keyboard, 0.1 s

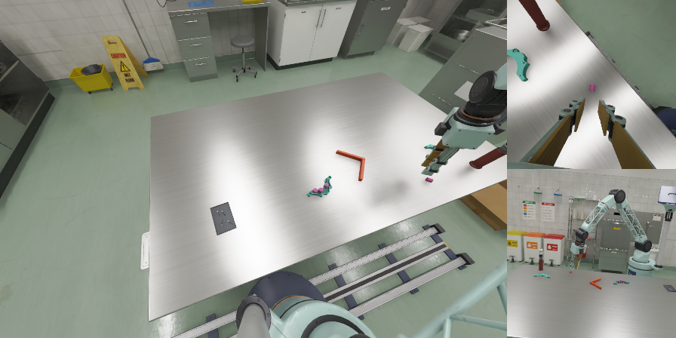R 742 585 410, 20 97 -10, -47 1 -88, 36. Base. Head 38 56. Camera 666, 0 83 56, 100 0 0

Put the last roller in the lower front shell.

> d3 s1 k2 l3 x1
